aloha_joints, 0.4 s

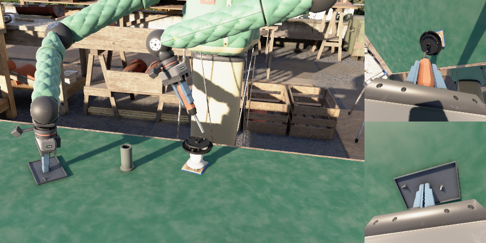R joints 53 50 -70 78 62 -75 77, 852 -480 16, 8 -9 -99, -76 -65 0, 2. L joints 94 13 -111 105 83 -99 52, 669 -38 235, 11 49 -87, -61 -65 -44, 29. Torso joints 784. Base. Camera 1753 144 668, -89 -16 -42, -19 98 3
[1.640, 0.232, -1.936, 1.826, 1.441, -1.722, 0.908, 0.26, 0.928, 0.878, -1.214, 1.358, 1.083, -1.304, 1.339, 0.01, 0.784, 0.000, 0.000, 0.000]

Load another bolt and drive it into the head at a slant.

[1.641, 0.233, -1.935, 1.827, 1.440, -1.721, 0.914, 0.00, 0.932, 0.885, -1.210, 1.371, 1.084, -1.314, 1.342, 0.00, 0.784, 0.000, 0.000, 0.000]
